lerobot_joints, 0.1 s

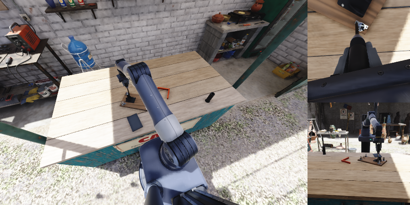R joints -14 72 36 1 63 -2, 725 164 933, 15 5 -99, -26 97 1, 32. Torso joints 590. Base. Camera 11 132 1604, 54 -18 -82, -31 -95 0
{"j1.pos": -13.7, "j2.pos": 72.0, "j3.pos": 35.7, "j4.pos": 0.5, "j5.pos": 62.9, "j6.pos": -1.7, "grip.pos": 29, "t1.pos": 589.8, "forward.pos": 0.0, "left.pos": 0.0, "turn_left.pos": 0.0}

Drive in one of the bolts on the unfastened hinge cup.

{"j1.pos": -13.7, "j2.pos": 72.0, "j3.pos": 35.9, "j4.pos": 0.5, "j5.pos": 62.7, "j6.pos": -1.7, "grip.pos": 0, "t1.pos": 589.9, "forward.pos": 0.0, "left.pos": -0.1, "turn_left.pos": 0.0}
